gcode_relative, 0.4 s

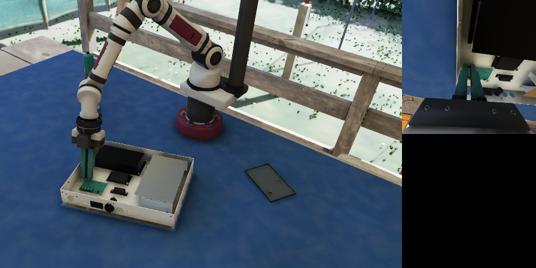R 453 -94 30, 26 12 -96, -41 91 0, 6. Camera 969 546 768, -71 -39 -58, -54 84 9

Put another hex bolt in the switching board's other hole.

G91 G1 X0.0 Y0.0 Z0.0 A0.0 B0.0 C0.0 S21.0
